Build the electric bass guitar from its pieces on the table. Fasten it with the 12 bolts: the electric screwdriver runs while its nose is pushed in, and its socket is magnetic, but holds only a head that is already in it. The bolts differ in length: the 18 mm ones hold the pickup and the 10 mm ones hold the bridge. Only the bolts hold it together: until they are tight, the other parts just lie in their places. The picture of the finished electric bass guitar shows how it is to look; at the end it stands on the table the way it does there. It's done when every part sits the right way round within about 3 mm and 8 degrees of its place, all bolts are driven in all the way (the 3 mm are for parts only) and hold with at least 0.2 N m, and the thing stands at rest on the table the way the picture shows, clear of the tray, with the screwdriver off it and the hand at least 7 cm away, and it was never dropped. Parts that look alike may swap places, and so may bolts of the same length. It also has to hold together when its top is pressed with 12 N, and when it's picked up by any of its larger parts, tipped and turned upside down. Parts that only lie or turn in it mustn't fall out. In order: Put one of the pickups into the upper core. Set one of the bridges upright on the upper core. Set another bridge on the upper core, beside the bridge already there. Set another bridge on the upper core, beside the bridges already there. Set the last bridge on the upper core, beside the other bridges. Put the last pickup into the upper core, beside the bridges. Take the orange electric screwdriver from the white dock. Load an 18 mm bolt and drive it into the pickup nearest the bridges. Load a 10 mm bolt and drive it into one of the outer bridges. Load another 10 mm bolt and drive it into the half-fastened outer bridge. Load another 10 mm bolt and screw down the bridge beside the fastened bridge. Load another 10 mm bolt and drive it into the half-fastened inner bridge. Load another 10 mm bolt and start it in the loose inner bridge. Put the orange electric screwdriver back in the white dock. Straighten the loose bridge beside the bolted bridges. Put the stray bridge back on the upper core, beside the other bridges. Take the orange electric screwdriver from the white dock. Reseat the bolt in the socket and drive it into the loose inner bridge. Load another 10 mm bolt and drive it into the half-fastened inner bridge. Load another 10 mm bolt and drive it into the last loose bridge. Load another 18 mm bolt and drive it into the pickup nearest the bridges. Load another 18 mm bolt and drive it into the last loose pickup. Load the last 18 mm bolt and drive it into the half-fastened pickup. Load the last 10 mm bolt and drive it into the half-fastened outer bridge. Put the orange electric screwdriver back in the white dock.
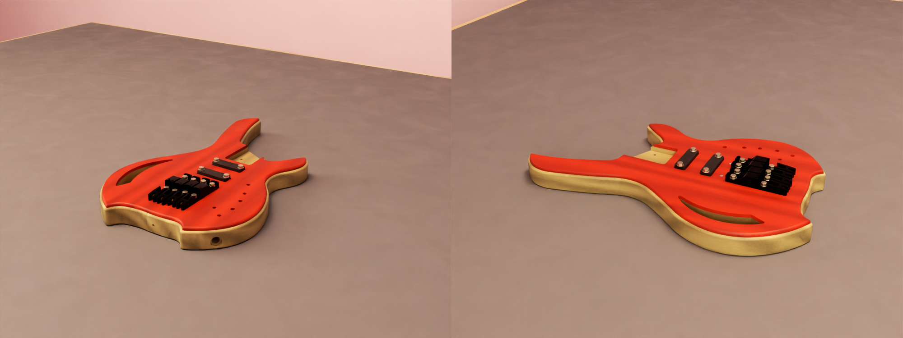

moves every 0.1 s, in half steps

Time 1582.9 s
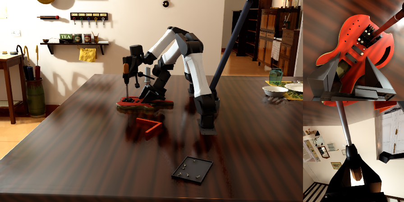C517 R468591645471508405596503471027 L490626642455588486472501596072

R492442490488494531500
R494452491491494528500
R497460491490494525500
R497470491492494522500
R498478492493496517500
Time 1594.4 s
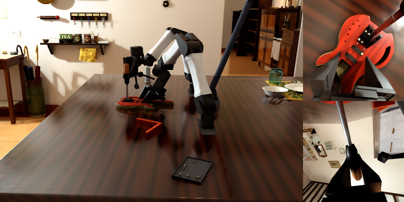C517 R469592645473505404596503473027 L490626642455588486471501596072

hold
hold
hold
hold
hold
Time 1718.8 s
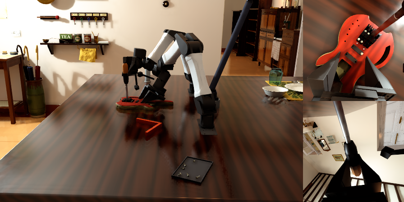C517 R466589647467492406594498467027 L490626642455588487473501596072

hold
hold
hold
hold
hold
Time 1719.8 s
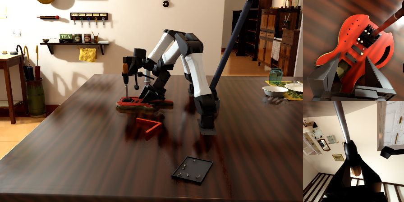C517 R466589647467492406594498467027 L490626642455588487473501596072

hold
hold
hold
hold
hold
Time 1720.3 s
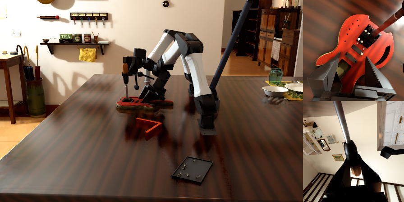C517 R466589647467492406594498467027 L490626642455588487473501596072

hold
hold
hold
hold
hold
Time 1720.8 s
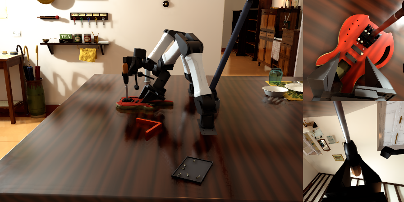C517 R466589647467492406594498467027 L490626642455588487473501596072

hold
hold
hold
hold
hold
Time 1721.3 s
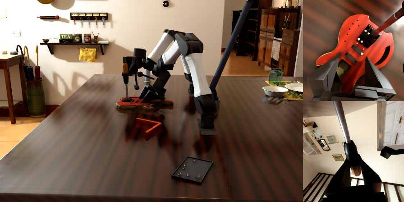C517 R466589647467492406594498467027 L490626642455588487473501596072

hold
hold
hold
hold
hold
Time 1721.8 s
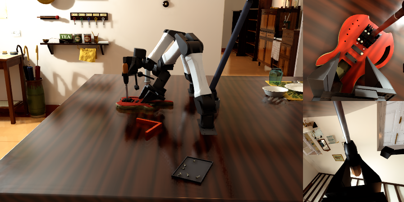C517 R466589647467492406594498467027 L490626642455588487473501596072

hold
hold
hold
hold
hold
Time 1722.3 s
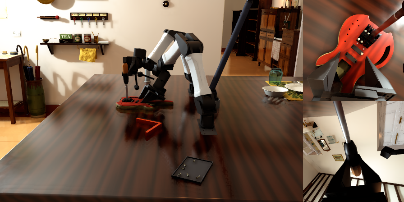C517 R466589647467492406594498467027 L490626642455588487473501596072

hold
hold
hold
hold
hold
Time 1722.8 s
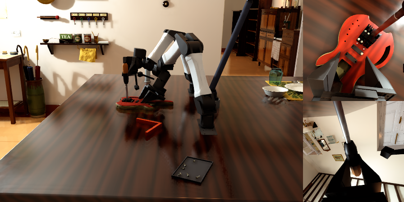C517 R466589647467492406594498467027 L490626642455588487473501596072

hold
hold
hold
hold
hold
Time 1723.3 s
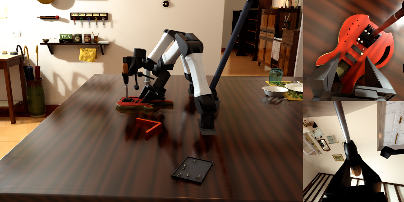C517 R466589647467492406594498467027 L490626642455588487473501596072

hold
hold
hold
hold
hold
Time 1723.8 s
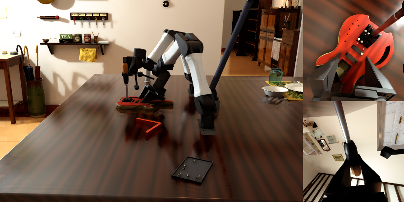C517 R466589647467492406594498467027 L490626642455588487473501596072

hold
hold
hold
hold
hold
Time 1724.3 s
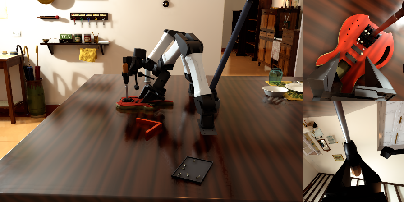C517 R466589647467492406594498467027 L490626642455588487473501596072

hold
hold
hold
hold
R503500499502500504500
